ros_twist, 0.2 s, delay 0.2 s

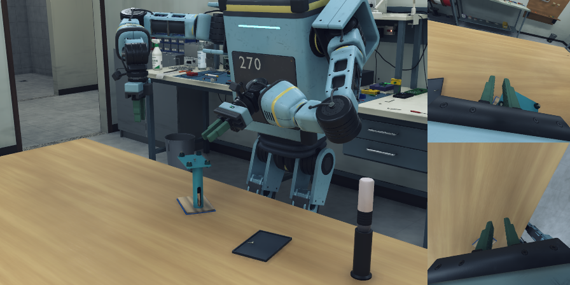R 366 -289 231, 0 0 -100, -86 -50 0, 24. L 388 63 235, 86 -15 -48, -16 -99 2, 18. Base. Camera 1469 1200 650, -67 -69 -27, -72 70 -1

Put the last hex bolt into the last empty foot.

right_twist: {linear: {x: 0.000, y: 0.000, z: 0.000}, angular: {x: 0.00, y: 0.00, z: 0.00}}
right_gripper: {position: 0.024}
left_twist: {linear: {x: 0.067, y: 0.114, z: -0.004}, angular: {x: -0.05, y: 0.47, z: 0.93}}
left_gripper: {position: 0.021}
cmd_vel: {linear: {x: 0.000, y: 0.000}, angular: {z: 0.00}}
